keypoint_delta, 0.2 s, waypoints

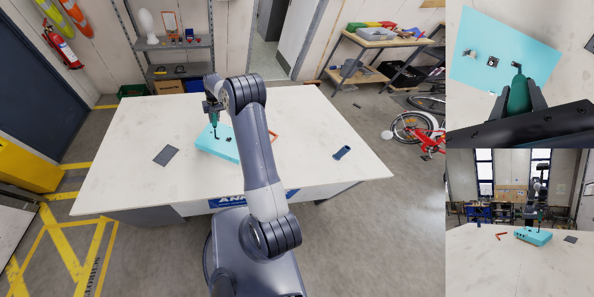R -46 580 621, 0 100 -2, -96 0 -27, 31. Base. Head -6 54. Camera 801, 0 81 59, 100 0 0

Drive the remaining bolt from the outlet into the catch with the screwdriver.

R500501500471500492529500508 B500501500 E498499
